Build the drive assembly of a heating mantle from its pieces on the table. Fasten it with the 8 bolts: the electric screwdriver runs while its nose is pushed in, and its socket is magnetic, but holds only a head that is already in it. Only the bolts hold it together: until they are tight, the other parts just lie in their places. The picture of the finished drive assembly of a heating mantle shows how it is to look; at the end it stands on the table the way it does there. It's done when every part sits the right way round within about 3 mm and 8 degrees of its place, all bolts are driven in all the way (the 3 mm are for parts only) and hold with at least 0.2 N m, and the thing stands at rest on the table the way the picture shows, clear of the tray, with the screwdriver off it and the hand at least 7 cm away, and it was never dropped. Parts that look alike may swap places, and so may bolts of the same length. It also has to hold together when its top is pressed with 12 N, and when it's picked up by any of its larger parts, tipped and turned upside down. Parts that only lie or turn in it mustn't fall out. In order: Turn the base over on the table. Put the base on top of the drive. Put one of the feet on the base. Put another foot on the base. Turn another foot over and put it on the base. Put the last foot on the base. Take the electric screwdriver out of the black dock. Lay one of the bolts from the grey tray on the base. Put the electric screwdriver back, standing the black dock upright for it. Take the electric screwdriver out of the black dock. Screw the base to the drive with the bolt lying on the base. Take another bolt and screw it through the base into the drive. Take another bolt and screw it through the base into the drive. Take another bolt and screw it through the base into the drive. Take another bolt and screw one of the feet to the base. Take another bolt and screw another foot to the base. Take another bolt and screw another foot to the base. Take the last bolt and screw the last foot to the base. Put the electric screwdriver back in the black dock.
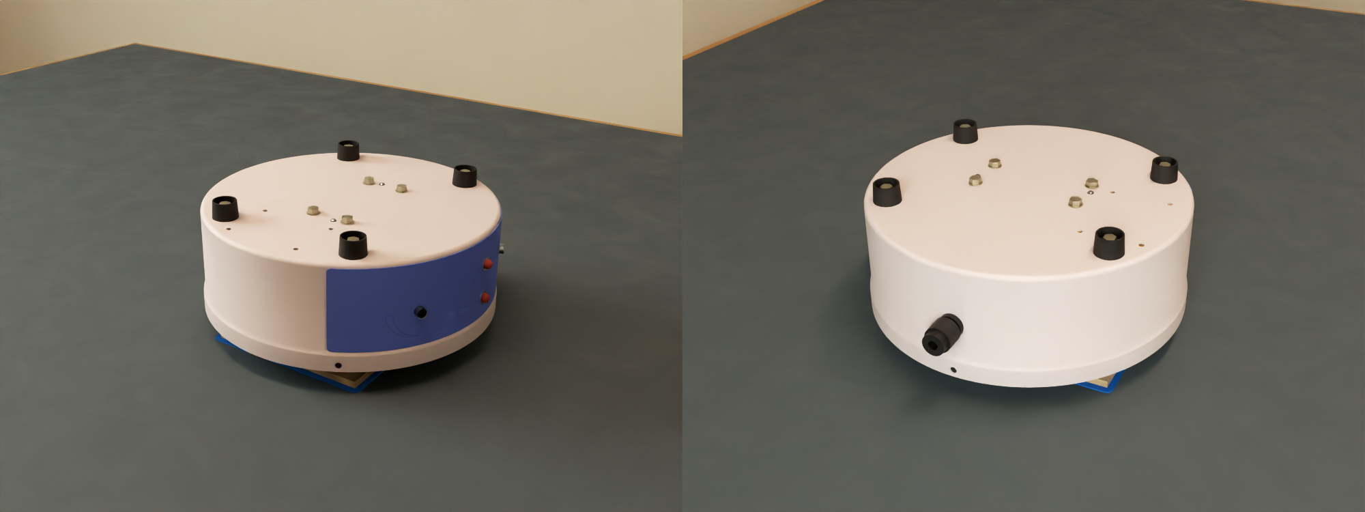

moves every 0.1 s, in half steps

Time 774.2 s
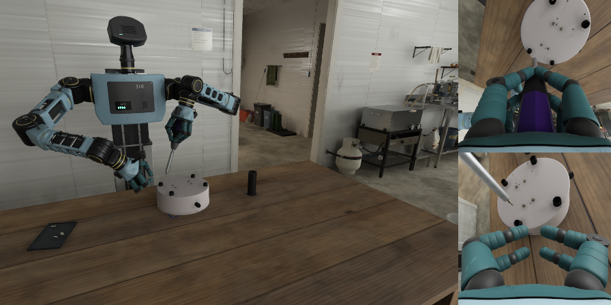C517 R429600486558568545526538411014t519485609i519515609m481515609r481485609e327551488 L452564509472594479587516454000t520506628i519492629m481492629r481509629e503538579

R432506464531562559500 L461496492520464490500
R432508464529564559500 L458498494521464488500
R432508464526568556500 L461498492519462487500
R432510464522570555500 L461500490517462487500e467480439
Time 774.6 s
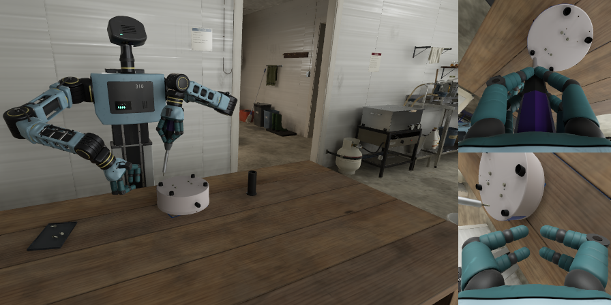C517 R415601479546580538468555423014t519485609i519515609m481515609r481485609e322544487 L445564507484598488597514480000t520506628i519492629m481492629r481509629e498536568

R436510465520572553500 L463502491517462485500m500521488e470470443
R437512467518574552500i500501500m500501500r500499500 L463504491515462485500e470460447
R435516467515576550500 L465508493513466486500e470460455
R431516466513576549500t500499499m500502500 L468512496510472490500e474462464
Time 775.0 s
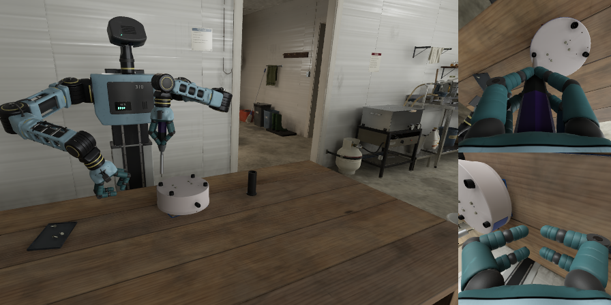C517 R404604473534589530423545454015t519485609i519516609m481515609r481484609e318540486 L438565505495600496600505504000t520506628i519493629m481493629r481509629e493530558

R428520463509578547500i500501500r500499500 L478522500505482493500
R426522463505580546500t500498500i500501500r500499500 L487528504503490496500
R426522463504580544500i500501500 L495522503
R423524465500582543500i500502500m500501500r500498500
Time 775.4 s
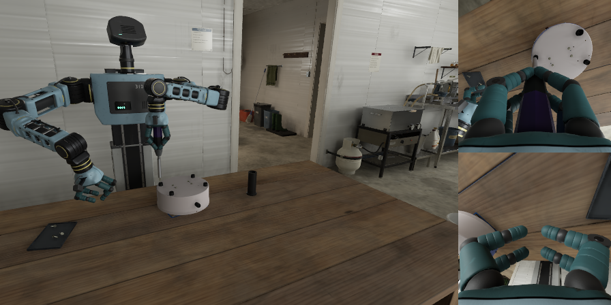C517 R391607466521596521402521500017t519483609i519517609m481517609r481484609e314537486 L435570504498600498599502512000t520506628i519493629m481493629r481509629e491528556

R425526465498582540500t500499500i500501500
R428528463494584540500t500499500i500501500m500502500
R432528464491584537500t500499500i500501500
R434530463487584534500t500499500r500499500
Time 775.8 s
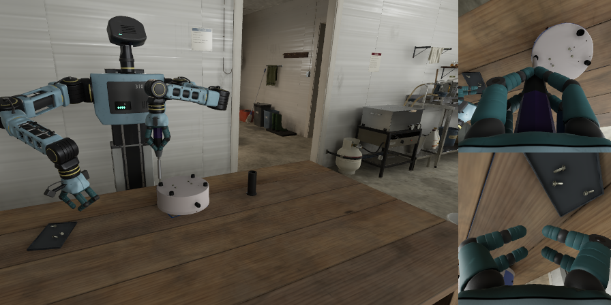C517 R379613459505599512413499549020t519482609i519518609m481518609r481482609e312536487 L435570505498600498599502512000t520506628i519493629m481493629r481509629e491529556

R434530465484584531500t500499500i500501500m500501500
R431530466482584529500t500498500i500502500m500501500r500498500
R431532466478586528500m500501500r500499500e500500500
R434534465477584526500t500499500i500501500
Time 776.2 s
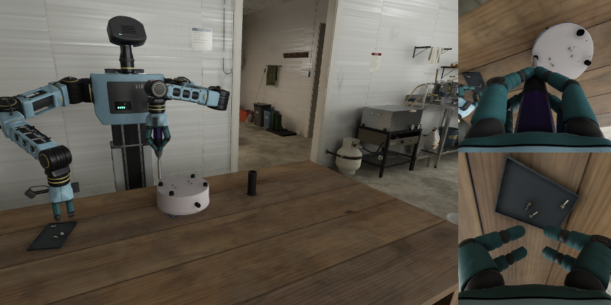C517 R367619451491600503450493586023t519480609i519520609m481519609r481481609e310537488 L435570505498600498599502512000t520506628i519493629m481493629r481509629e491529556

R443540469477572522500
R458546475481554515500
R474548485488532510500
R487544491
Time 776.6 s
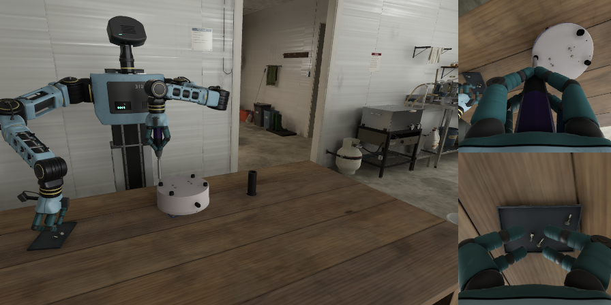C517 R358627445480598497485500599024t519480609i519520609m481520609r481481609e312539488 L435570505498600498599502512000t520506628i519493629m481493629r481509629e491529556

R496532497498504502500
hold
hold
R499498504
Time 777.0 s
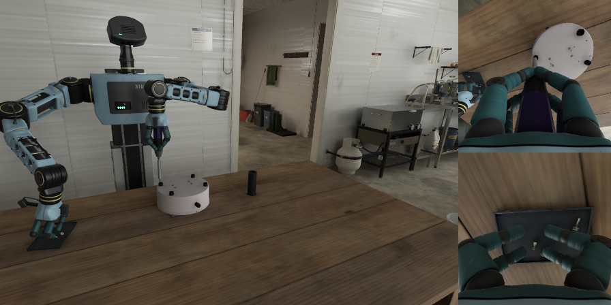C517 R358631444480598497487500599024t519480609i519520609m481520609r481481609e314541488 L435570505498600498599502512000t520506628i519493629m481493629r481509629e491529556

hold
hold
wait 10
L502498500
L505498497
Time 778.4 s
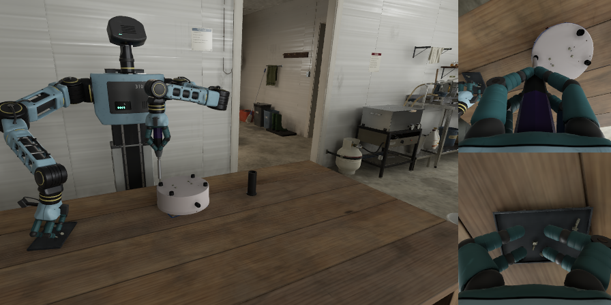C517 R358631445480598497487501599024t519480609i519520609m481520609r481480609e314541488 L435570504498600498599502512000t520506628i519493629m481493629r481509629e491529556

hold
L504500501
L502502502
L501506504
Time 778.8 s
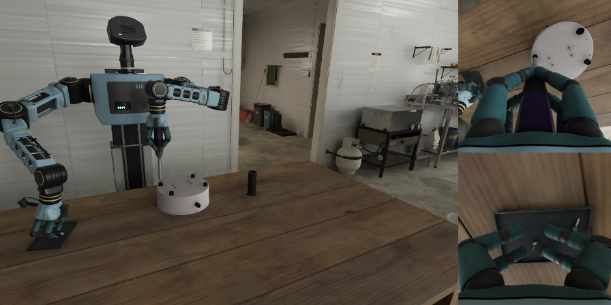C517 R358631445480598497487501599024t519480609i519520609m481520609r481481609e314541488 L436571504498600498599502512000t520506628i519493629m481493629r481509629e491529556

L499508504
L499508504
L502506502
L502506502
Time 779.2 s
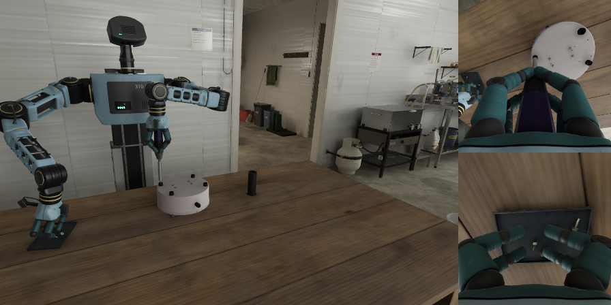C517 R358631445480598497487501599024t519480609i519520609m481520609r481481609e314541488 L436572504498600498599502512000t520506628i519493629m481493629r481509629e491530556

hold
hold
L502500502
hold
L500498502
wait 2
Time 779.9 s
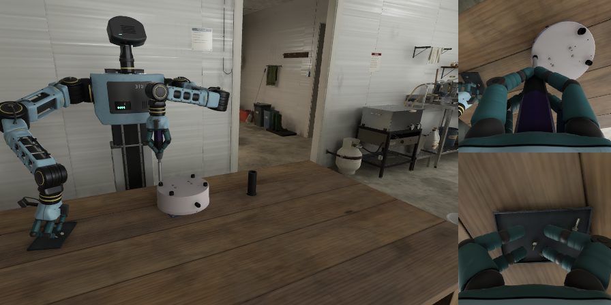C517 R358631445480598497487501599024t519480609i519520609m481520609r481481609e314541488 L436572504498600498599502512000t520506628i519493629m481493629r481509629e491530556

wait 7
L502498502
L502496502
L504496503
L502500502
L502502502
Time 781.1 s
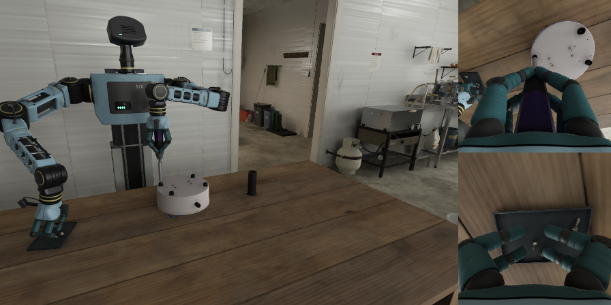C517 R358631445480598497487501599024t519480609i519520609m481520609r481481609e314541488 L436573504498600498599502512000t520506628i519493629m481493629r481509629e491530556

L501502504
hold
L501494504
L501494504
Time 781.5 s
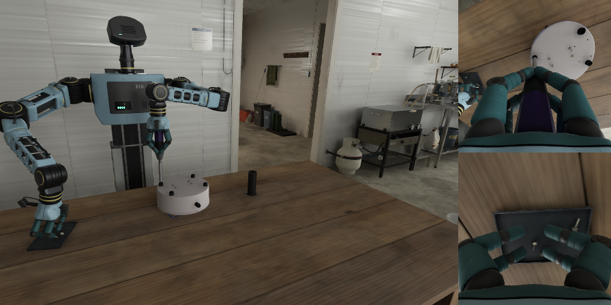C517 R358631445480598497487501599024t519480609i519520609m481520609r481481609e314541488 L436573504498600498599502512000t520506628i519493629m481493629r481509629e491530556

L501498504
L499502504
L498502502
hold
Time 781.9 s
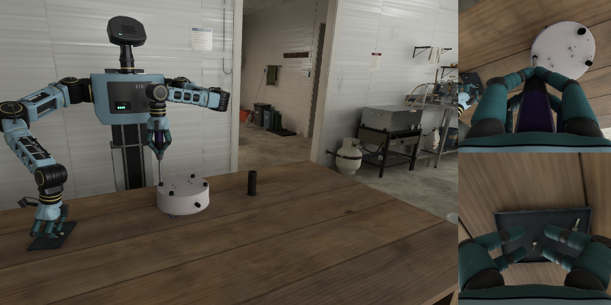C517 R358631445480598497487501599024t519480609i519520609m481520609r481481609e314541488 L436573504498600498599502512000t520506628i519493629m481493629r481509629e491530556

L498496502
hold
L499498504
L502502502
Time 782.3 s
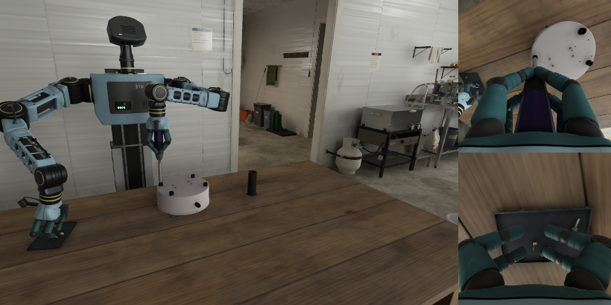C517 R358631445480598497487501599024t519480609i519520609m481520609r481481609e314541488 L436573504498600498599502512000t520506628i519493629m481493629r481509629e491530556

hold
L504498501
L504494501
hold
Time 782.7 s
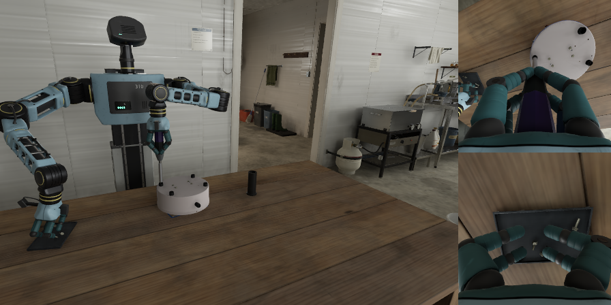C517 R358631445480598497487501599024t519480609i519520609m481520609r481481609e314541488 L436574504498600498599502512000t520506628i519493629m481493629r481509629e491530556

L502498502
L499502504
L498504508
L498500510
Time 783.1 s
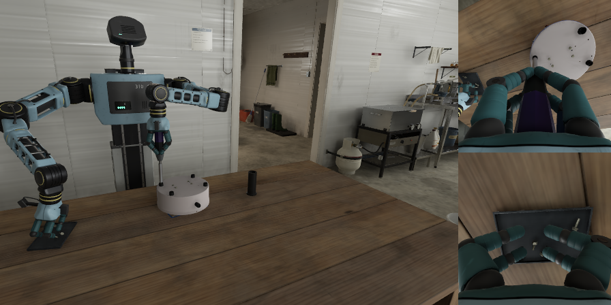C517 R358631445480598497487501599024t519480609i519520609m481520609r481481609e314541488 L436574504498600498599502512000t520506628i519493629m481493629r481509629e491530556

L498496508
hold
L500498502
L500502502
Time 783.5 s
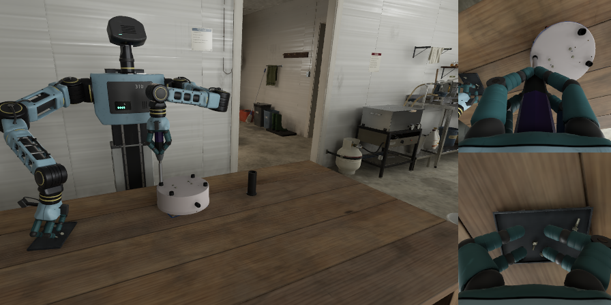C517 R358631445480598497487501599024t519480609i519520609m481520609r481481609e314541488 L436574504498600498599502512000t520506628i519493629m481493629r481509629e492530557

L500504500
hold
hold
hold
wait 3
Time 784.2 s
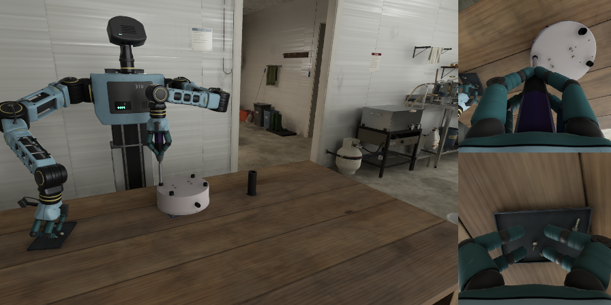C517 R358631445480598497487501599024t519480609i519520609m481520609r481481609e314541488 L436574504498600498599502512000t520506628i519493629m481493629r481509629e491531556

Le494522499
hold
hold
L500496502
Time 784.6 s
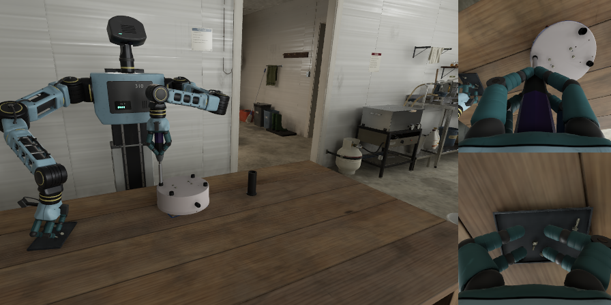C517 R358631445480598497487501599024t519480609i519520609m481520609r481481609e314541488 L436574504498600498599502512000t520506628i519493629m481493629r481509629e491533556

L500494502
L500490502
L499490504
L499490506
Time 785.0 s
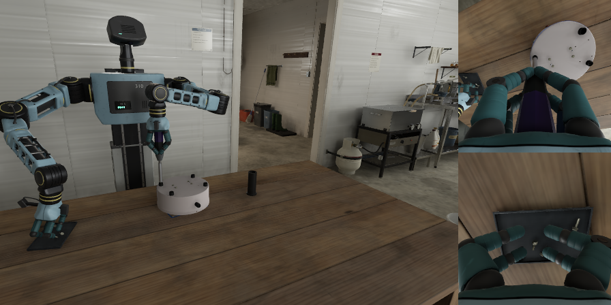C517 R358631445480598497487501599024t519480609i519520609m481520609r481481609e314541488 L436574504498600498599502512000t520506628i519493629m481493629r481509629e491533556

hold
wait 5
L499498504
L499500504
L499502504
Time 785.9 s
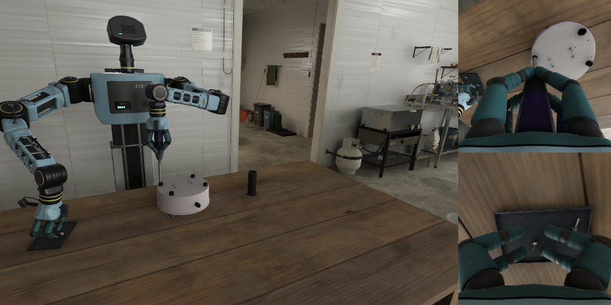C517 R358631445480598497487501599024t519480609i519520609m481520609r481481609e314541488 L436573504498600498599502512000t520506628i519493629m481493629r481509629e491533556

L499504504
L499504504
L499504504
hold
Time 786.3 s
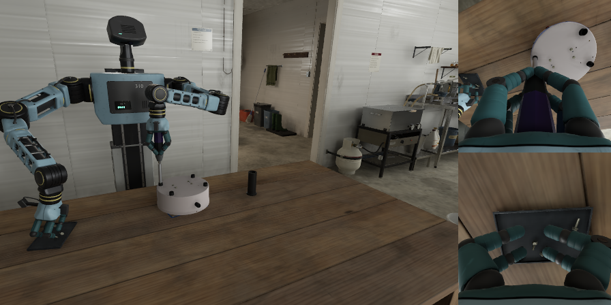C517 R358631445480598497487501599024t519480609i519520609m481520609r481481609e314541488 L436574504498600498599502512000t520506628i519493629m481493629r481509629e491533556

L502502500
hold
L502500500
L501500504
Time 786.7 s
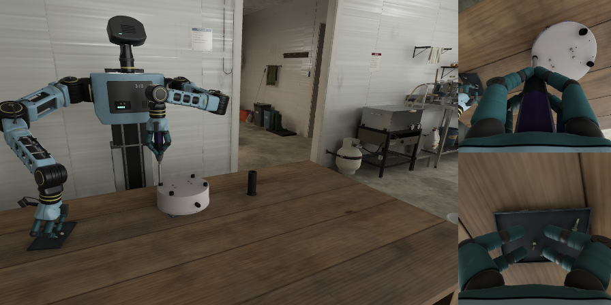C517 R358631445480598497487501599024t519480609i519520609m481520609r481481609e314541488 L436574504498600498599502512000t520506628i519493629m481493629r481509629e491533556

L500500508
L498498510
L498498510
L499498504
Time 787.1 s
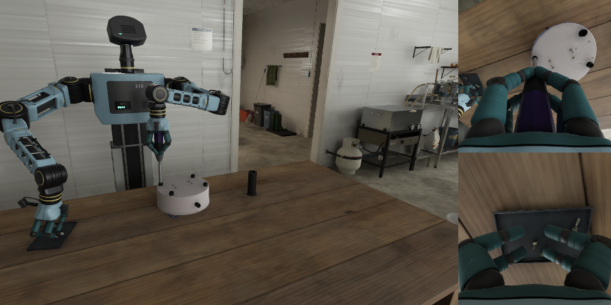C517 R358631445480598497487501599024t519480609i519520609m481520609r481481609e314541488 L436575505498600498599502512000t520506628i519493629m481493629r481509629e491534557

L499498496
L499498494i500521488
L499498496
L502498502r500477487
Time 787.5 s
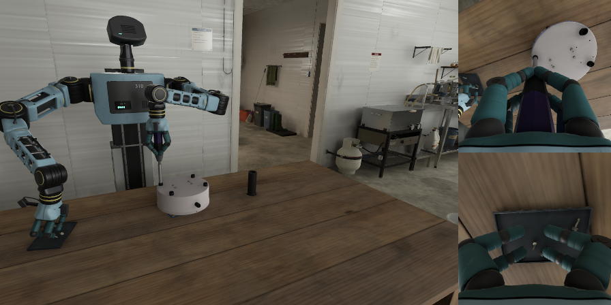C517 R358631445480598497487501599024t519480609i519520609m481520609r481481609e314541488 L435575504498600499599502512000t520506628i519493629m481493629r481509629e490533556

L504498509
L506498511
hold
L499500504
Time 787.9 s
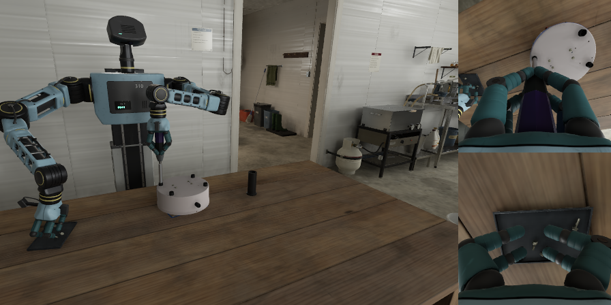C517 R358631445480598497487501599024t519480609i519520609m481520609r481481609e314541488 L436575505498600498599502512000t520506628i519493629m481493629r481509629e491534557

L492500498
L490498498
hold
L502500500
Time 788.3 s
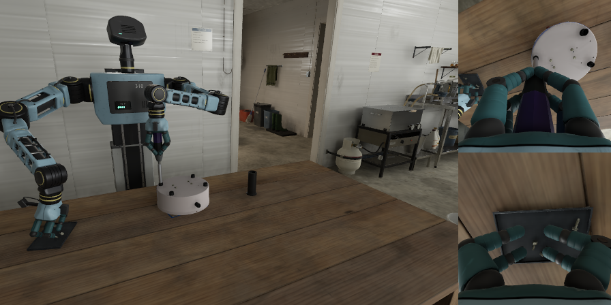C517 R358631445480598497487501599024t519480609i519520609m481520609r481481609e314541488 L435575504499600498599502512000t520506628i519493629m481493629r481509629e490534556

L510500502
L511498504
L509498504
L501498504
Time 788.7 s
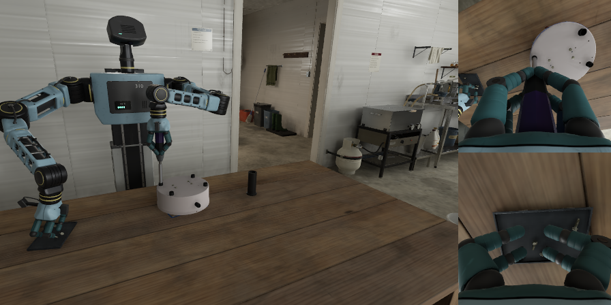C517 R358631445480598497487501599024t519480609i519520609m481520609r481481609e314541488 L436575504498600498599502512000t520506628i519493629m481493629r481509629e491534557

L491500506
L486498508
hold
L499500504
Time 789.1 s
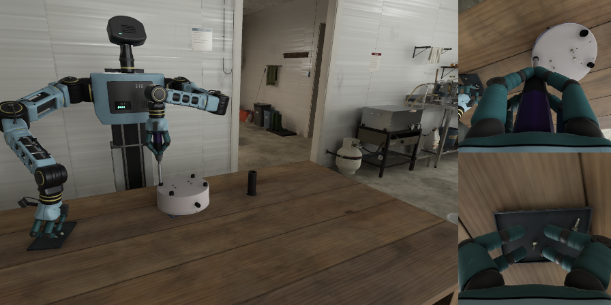C517 R358631445480598497487501599024t519480609i519520609m481520609r481481609e314541488 L435575505499600498599502512000t520506628i519493629m481493629r481509629e491534556

L504498501
L506498499
hold
hold
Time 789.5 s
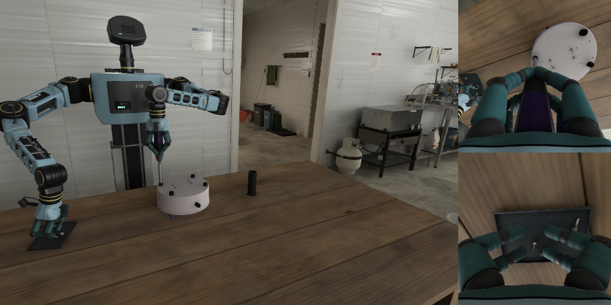C517 R358631445480598497487501599024t519480609i519520609m481520609r481481609e314541488 L435575505498600498599502512000t520506628i519493629m481493629r481509629e491534556

hold
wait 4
Le496516499
hold
hold
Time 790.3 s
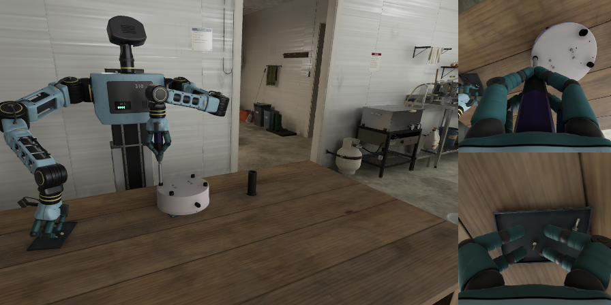C517 R358631445480598497487501599024t519480609i519520609m481520609r481481609e314541488 L436575505498600498599502512000t520506628i519493629m481493629r481509629e490535556

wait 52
L502500502
L502504502
hold
hold
hold
